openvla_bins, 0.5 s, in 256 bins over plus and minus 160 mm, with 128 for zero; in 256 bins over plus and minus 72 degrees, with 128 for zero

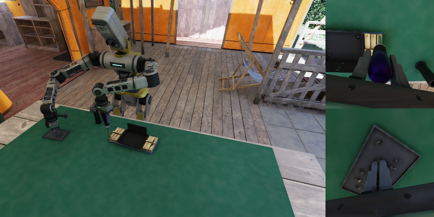R -723 170 1170, -2 81 58, 54 50 -68, 2. L -348 68 1032, -2 81 58, -87 -30 39, 35. Base. Camera 852, 2 -81 -59

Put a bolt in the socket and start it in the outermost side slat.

128 128 128 128 128 128 0 128 130 127 128 128 128 0 128 128 128
